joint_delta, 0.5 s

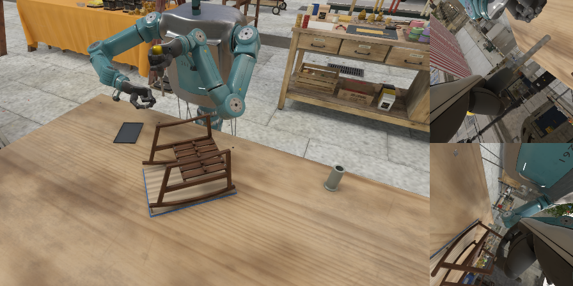R joints 71 48 -72 111 129 -31 -141, 492 -14 170, 62 72 -31, -75 66 2, 0, tips 18 40 106, 20 53 107, 6 45 65. L joints 61 11 -46 142 -13 -96 -49, 515 89 374, 91 42 -1, -42 91 -3, 0, tips 35 -63 103, 20 -36 69, 5 -35 68. Torso joints 218. Base. Camera 1086 590 678, -68 -34 -65, -46 89 1

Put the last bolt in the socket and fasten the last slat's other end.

R600424381553390629651500t500502499i500497498m500500500 L487491472500470498510500t499498499i501490487m500489490
